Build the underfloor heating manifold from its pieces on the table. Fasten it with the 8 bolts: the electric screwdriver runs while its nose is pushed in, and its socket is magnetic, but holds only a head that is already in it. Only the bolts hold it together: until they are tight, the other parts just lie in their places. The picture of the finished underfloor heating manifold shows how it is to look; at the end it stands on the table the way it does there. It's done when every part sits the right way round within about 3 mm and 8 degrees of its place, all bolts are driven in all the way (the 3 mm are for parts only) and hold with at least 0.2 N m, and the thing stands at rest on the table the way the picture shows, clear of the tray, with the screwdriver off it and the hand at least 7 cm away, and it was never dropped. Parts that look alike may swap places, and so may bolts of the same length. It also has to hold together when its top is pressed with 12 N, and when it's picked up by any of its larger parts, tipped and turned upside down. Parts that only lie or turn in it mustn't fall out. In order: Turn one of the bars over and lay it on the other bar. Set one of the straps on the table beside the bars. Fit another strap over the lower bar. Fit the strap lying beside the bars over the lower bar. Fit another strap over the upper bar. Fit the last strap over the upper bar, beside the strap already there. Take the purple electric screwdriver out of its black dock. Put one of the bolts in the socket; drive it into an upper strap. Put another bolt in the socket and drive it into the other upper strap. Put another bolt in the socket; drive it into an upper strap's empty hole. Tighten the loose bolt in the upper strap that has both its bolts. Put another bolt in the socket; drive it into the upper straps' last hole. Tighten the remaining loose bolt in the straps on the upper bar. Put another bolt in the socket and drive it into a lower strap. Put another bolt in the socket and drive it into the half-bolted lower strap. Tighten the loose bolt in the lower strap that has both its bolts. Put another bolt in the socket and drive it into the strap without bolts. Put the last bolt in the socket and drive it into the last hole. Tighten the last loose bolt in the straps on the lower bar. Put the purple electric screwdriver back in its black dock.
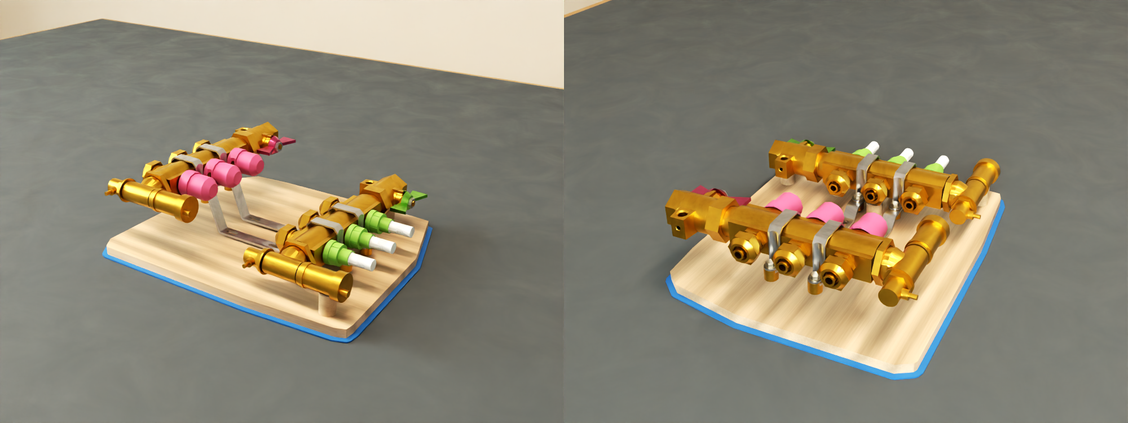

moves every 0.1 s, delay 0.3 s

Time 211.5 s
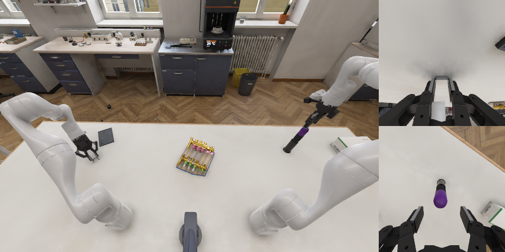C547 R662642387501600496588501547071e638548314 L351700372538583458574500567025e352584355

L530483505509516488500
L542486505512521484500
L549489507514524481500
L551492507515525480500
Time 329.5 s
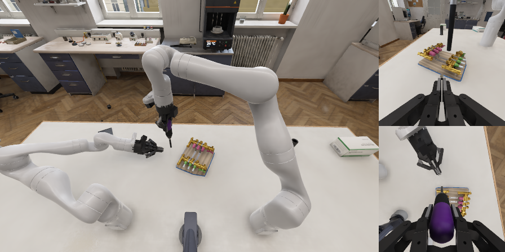C547 R472628370503600497542502591035e547552340 L461682373595530505506499400001e321632330

L505501499500500499500
hold
hold
hold
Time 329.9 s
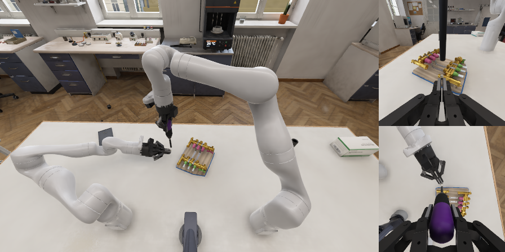C547 R472628370503600497542502591035e547552340 L471683371597525505505501400001e324641336

hold
hold
hold
hold
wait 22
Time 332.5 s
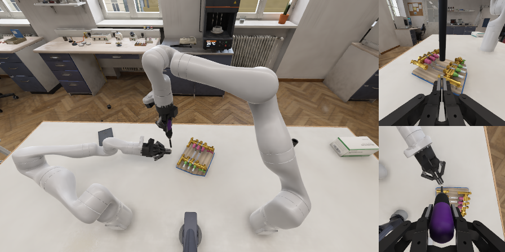C547 R472628370503600497542502591035e547552340 L471683371597524506506501400002e324642335

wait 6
R500500500
R499503500
R499507500
R499512500
R500513500
R499511501e502503505
R499508500
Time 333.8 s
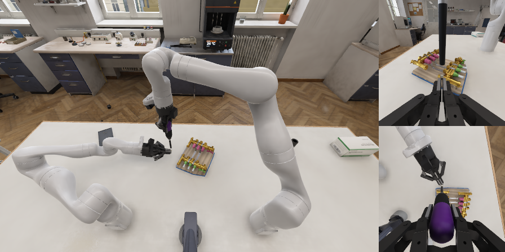C547 R472630370503600497542502591035e546552340 L471683371597524506506501400002e324642335

R499506500 L500499500
R500504500
hold
hold
